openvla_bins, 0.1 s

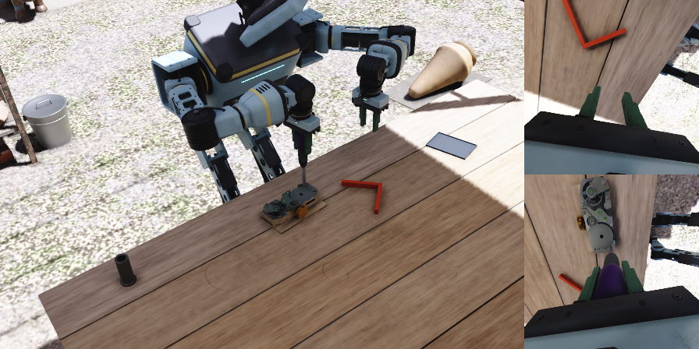R 125 -83 1866, 8 78 61, -69 -40 60, 36. L 345 -160 1948, 8 78 62, -69 -41 60, 39. Base. Camera 1288, -8 -78 -62

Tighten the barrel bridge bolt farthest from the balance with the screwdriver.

128 128 128 128 128 128 61 128 128 128 128 128 128 91 128 128 128
